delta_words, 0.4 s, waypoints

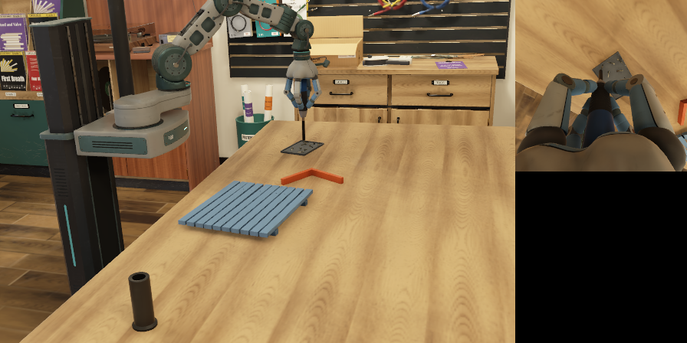R 136 491 2161, -1 100 0, -39 -1 -92, 25, tips 0 -23 156, 21 0 156, 0 21 156, -23 0 156. Base. Camera 1400, -2 32 95, 100 5 0

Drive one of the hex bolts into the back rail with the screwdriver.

R down 2 close 15t499520490i468495478m497471482r535496476 B500500500
